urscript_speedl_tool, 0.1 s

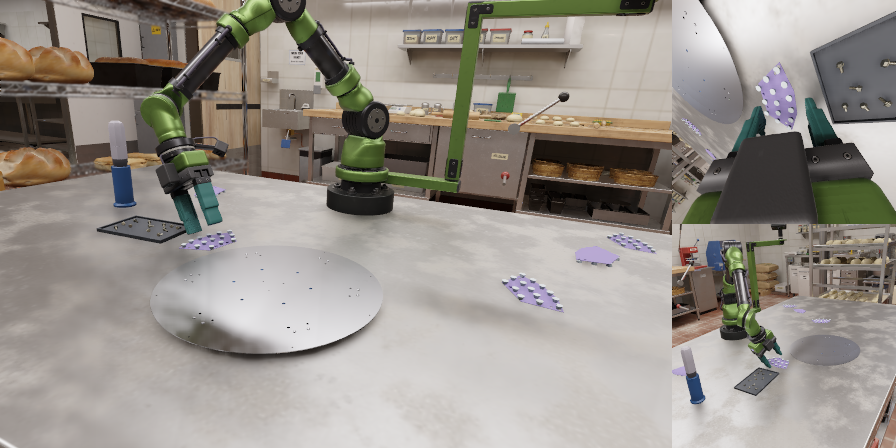R -234 232 699, 38 89 -27, -73 46 51, 58. Camera 263, 2 30 95, 100 -5 0

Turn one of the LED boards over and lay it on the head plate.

speedl(in_tool([-0.001, -0.049, 0.022, -1.06, -0.02, 0.03]), a=5)
rq_move(73)
